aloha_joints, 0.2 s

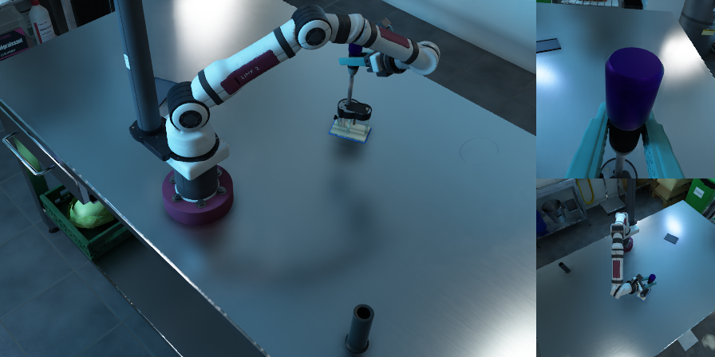R joints 32 52 67 11 119 11, 455 -63 223, 8 87 -49, 100 -9 0, 29. Camera -563 -808 1102, 48 49 -73, 72 -70 1
[0.564, 0.911, 1.163, 0.197, 2.081, 0.197, 0.36]

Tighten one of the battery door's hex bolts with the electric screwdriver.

[0.564, 0.910, 1.162, 0.196, 2.083, 0.197, 0.00]
